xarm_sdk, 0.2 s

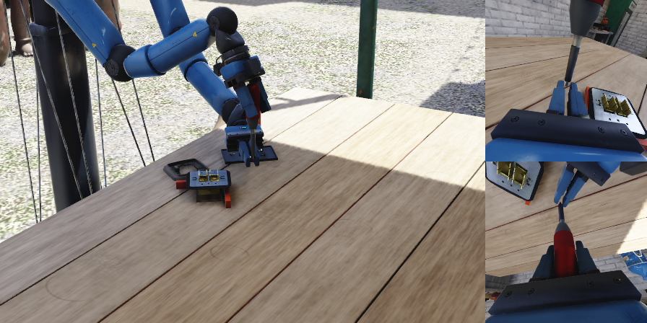R 714 -162 218, 49 -8 -87, 15 99 -1, 38. L 688 -152 80, 68 -70 -23, -72 -70 0, 12. Base. Camera 1513 -1474 740, -50 77 -39, 84 53 -2
right.set_servo_cartesian([713.5, -162.2, 217.8, -179.4, 29.5, 171.4])
right.set_gripper_position(344)
left.set_servo_cartesian([687.6, -152.5, 79.6, -179.7, -76.7, -46.1])
left.set_gripper_position(106)
base.move(0.0, 0.0, 0.0)

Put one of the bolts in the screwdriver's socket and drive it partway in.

right.set_servo_cartesian([713.1, -162.1, 218.9, -179.4, 29.5, 171.4])
right.set_gripper_position(253)
left.set_servo_cartesian([684.2, -149.0, 81.1, -179.6, -76.7, -46.2])
left.set_gripper_position(161)
base.move(0.0, 0.1, 0.0)
